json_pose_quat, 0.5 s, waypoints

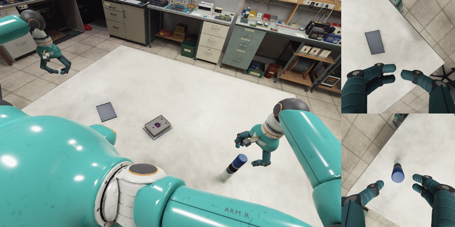R 337 -505 1035, 2 1 -100, 71 71 2, 61, tips 0 -39 145, 12 39 146, -12 39 146. L 378 419 1052, -1 1 -100, -64 77 1, 9, tips 0 14 129, 12 -12 130, -12 -12 130. Base. Camera -33 -307 1530, 64 20 -74, 38 -92 8
{"right": {"position": [0.337, -0.505, 1.035], "rotation": [0.008, 0.383, 0.924, 0.010], "gripper": 0.061, "thumb": [0.000, -0.039, 0.145], "index": [0.012, 0.039, 0.146], "middle": [-0.012, 0.039, 0.146]}, "left": {"position": [0.378, 0.419, 1.052], "rotation": [0.001, 0.341, -0.940, -0.004], "gripper": 0.009, "thumb": [0.000, 0.014, 0.129], "index": [0.012, -0.012, 0.130], "middle": [-0.012, -0.012, 0.130]}, "base": [0.000, 0.000, 0.000]}

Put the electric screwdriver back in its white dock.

{"done": true}
